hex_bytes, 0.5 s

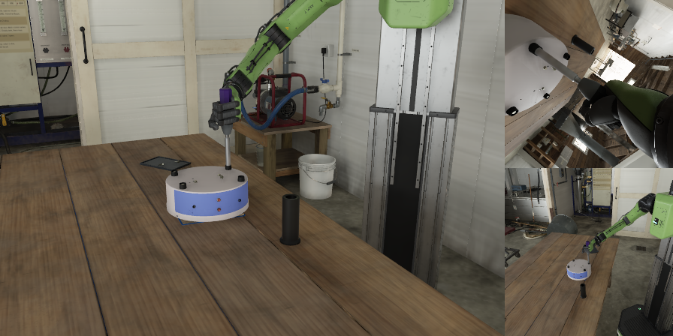R -119 267 1233, -75 14 -65, 66 17 -73, 0, tips 35 65 102, 20 38 68, 6 37 67, -9 33 64. Base. Camera 508, 0 31 95, 100 1 0

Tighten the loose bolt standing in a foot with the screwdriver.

8127FB7FB8158137FCFFF800800800800800800800800800800800800800800800
